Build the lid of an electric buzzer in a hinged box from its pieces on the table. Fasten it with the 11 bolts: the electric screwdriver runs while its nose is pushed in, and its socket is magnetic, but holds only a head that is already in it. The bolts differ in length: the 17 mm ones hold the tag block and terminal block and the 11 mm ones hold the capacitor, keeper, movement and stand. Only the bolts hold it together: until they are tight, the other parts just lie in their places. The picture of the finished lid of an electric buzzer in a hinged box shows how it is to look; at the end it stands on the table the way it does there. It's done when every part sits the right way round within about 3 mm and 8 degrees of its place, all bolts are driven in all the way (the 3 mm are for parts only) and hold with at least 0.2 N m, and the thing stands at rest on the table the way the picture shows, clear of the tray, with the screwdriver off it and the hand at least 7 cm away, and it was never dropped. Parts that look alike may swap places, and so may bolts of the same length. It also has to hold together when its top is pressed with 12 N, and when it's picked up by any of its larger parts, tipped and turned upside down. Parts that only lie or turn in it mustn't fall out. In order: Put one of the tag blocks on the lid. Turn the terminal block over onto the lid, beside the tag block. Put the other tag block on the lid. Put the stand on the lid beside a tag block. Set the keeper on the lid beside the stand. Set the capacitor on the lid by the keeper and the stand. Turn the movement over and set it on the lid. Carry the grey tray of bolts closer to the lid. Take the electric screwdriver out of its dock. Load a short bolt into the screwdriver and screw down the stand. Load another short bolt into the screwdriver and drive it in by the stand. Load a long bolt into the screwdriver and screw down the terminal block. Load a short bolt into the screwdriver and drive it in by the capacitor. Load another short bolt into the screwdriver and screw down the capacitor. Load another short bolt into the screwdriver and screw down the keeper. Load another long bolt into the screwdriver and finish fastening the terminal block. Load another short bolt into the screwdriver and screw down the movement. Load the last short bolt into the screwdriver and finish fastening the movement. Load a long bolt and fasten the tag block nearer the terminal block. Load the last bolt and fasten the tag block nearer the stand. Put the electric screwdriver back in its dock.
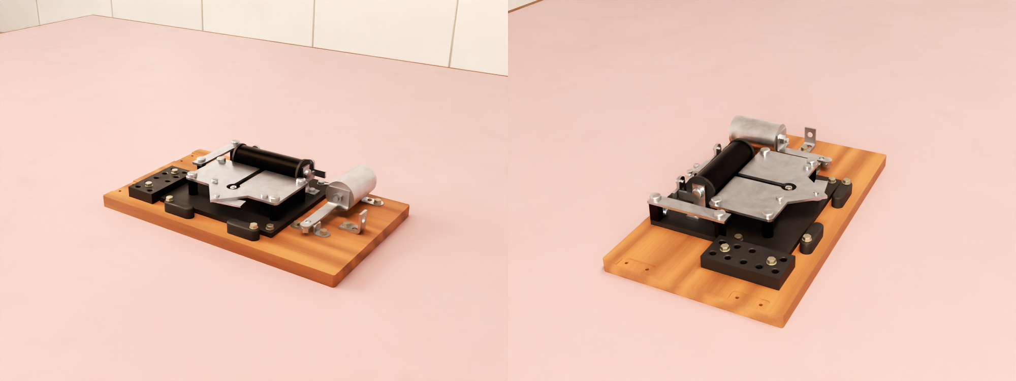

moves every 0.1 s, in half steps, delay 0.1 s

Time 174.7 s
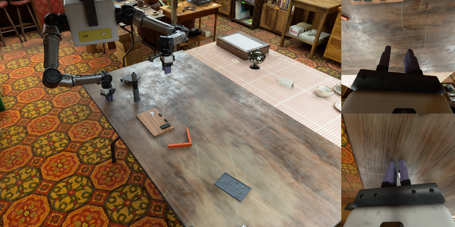C538 R384768635500600500552500585011e316698596 L487701614500600499468500595035e508672691

hold
hold
hold
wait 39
R500490500 L494500498498506501485
R500470500 L483502495494520505500
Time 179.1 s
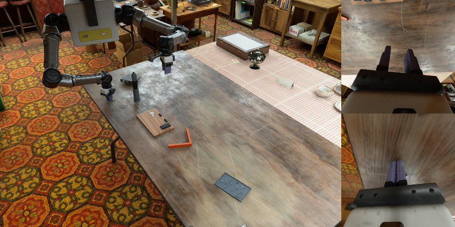C538 R384768635500600500552500585001e316698596 L487701614500600499468500595035e508672691

R503450497499502498500 L470504489491534508500
R506434494497504495500 L457506485488548511500
R515432484493510488500 L449504482486556510500
R531438468489518476500e488476484 L449504482483558509500
R545450455484526464500 L449504482481558509500
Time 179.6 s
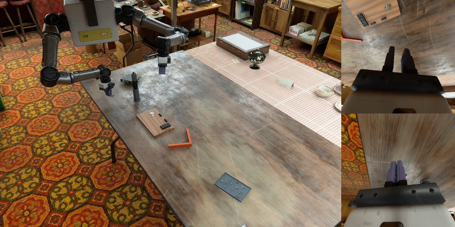C538 R385755633505600498555499584001e315694593 L478702611492599493501507600020e507674690

R549458450483530459500 L449504482479558508500
R549464450486530456500 L447504482477558508500
R549466448487528454500 L449504482475556505500
R549464448489526453500e472514508 L449504482474556504500
R549464448492526451500 L449504482472556502500
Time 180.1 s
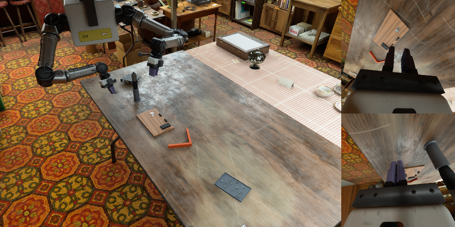C538 R397744621537591480572486568001e309694593 L464703606478596481549527583020e506678688

R549462448492524451500 L449504482472554502500
R549462450494524450500 L449504482471552499500
R549462448497522449500e482530524 L449504482469552499500
R549462448497520447500 L449504482465552498500
R549460450497518447500 L449504482465552498500
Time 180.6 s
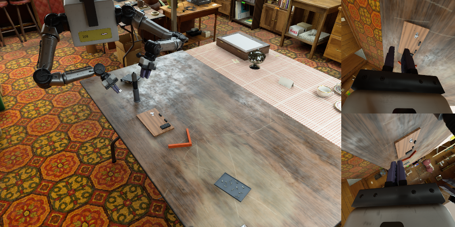C538 R410734607566567465573457553001e303700597 L450704601466589471580544541020e503683685

R546462453501516448500e496540534 L448504484464550495500
R540466458501512454500 L449502482462548493500
R531474466500508465500 L449500482461548492500
R519486479501504475500 L449504482461546492500
L447510482461542492500
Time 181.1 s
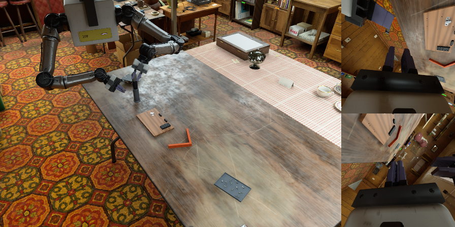C538 R421724596582536456555430545001e303709605 L437704597454580461589544486020e500688683

L448518478467534492500
L456528474479522494500
R502500501 L467532477490510497500
L477526485
L488516490
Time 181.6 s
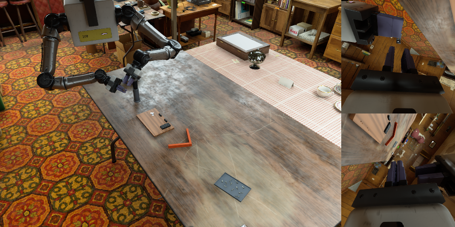C538 R422724595584532455552427544001e303710607 L425709591448573455583531454020e494694678

hold
hold
hold
hold
hold
hold
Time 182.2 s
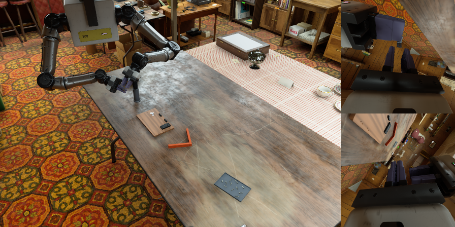C538 R422724595584532455552427544001e303710607 L423711590448572455583531454020e492696677

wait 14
L495506496
L490512491
L488514490
L490512491
L492510491
L492510493
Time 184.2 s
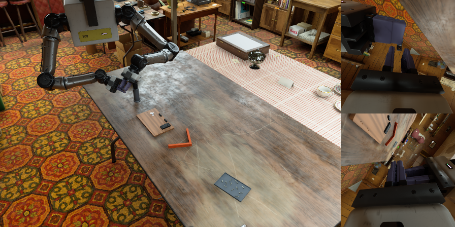C538 R423724595584532455552427544001e303710607 L421714588448573455583532454020e491697676

hold
hold
hold
L500500500500500500480
hold
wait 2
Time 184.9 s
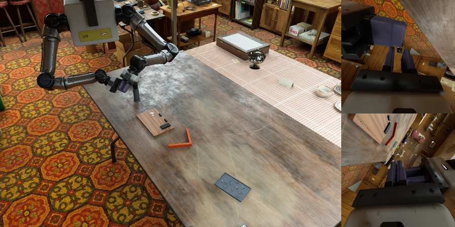C538 R422724595584532455552427544001e303710607 L420715587448573455583531454020e490698675

hold
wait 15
R500500500500500500514
R500500500498500499508
hold
R500500500500500500500
